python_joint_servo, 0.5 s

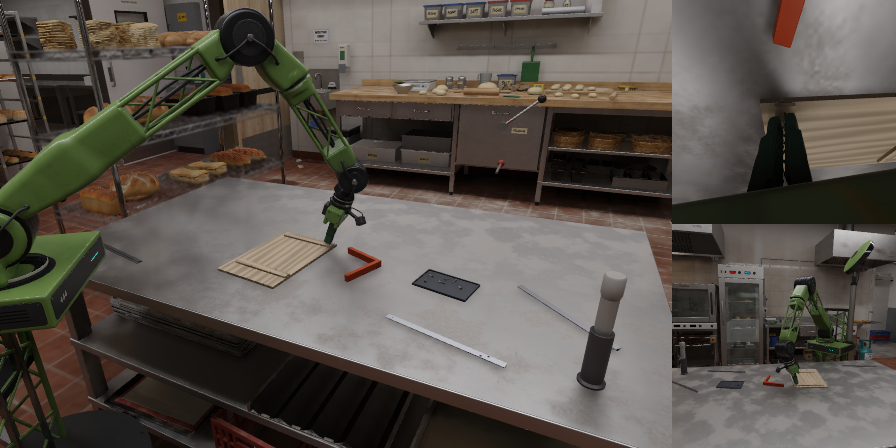R joints -15 54 95 18 47 -151, 818 260 16, -30 16 -94, -47 -88 0, 5. Torso joints 622. Base. Camera 652 -1007 601, 14 92 -38, 99 -16 -3
arm.servo_j([-0.262, 0.935, 1.666, 0.320, 0.822, -2.640])
arm.gripper.move(0.005)
torso.move(0.622)
base.move(0.000, 0.000, 0.000)

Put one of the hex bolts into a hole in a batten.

arm.servo_j([-0.262, 0.935, 1.666, 0.319, 0.822, -2.639])
arm.gripper.move(0.020)
